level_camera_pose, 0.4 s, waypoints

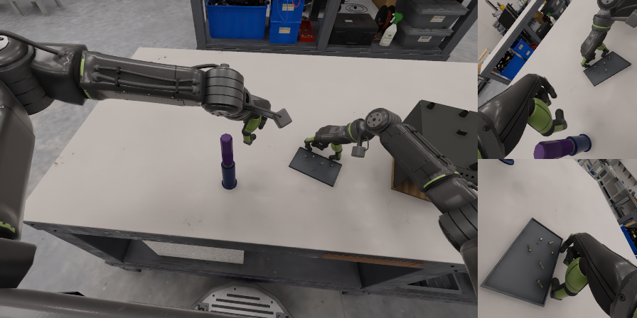R 273 595 463, 1 100 1, -82 0 57, 37, tips 8 12 112, 14 84 114, 6 44 74, -10 40 66, -21 39 59. L 43 416 391, 2 100 3, -51 3 -86, 14, tips 17 -27 106, 17 -68 108, 6 -44 74, -10 -40 66, -22 -39 59. Base. Head 6 53. Camera 599, 0 80 60, 100 0 0
R568649366501600501418500557037t500500500i500500500m500500500r500500500l500500500 L511604348502600503449503414014t500500500i500500500m500500500r500500500l500500500 B500500500 E500500

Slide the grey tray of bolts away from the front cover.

R557651353501600499412501547038t514499501i502499500m500500499 Ll500500499
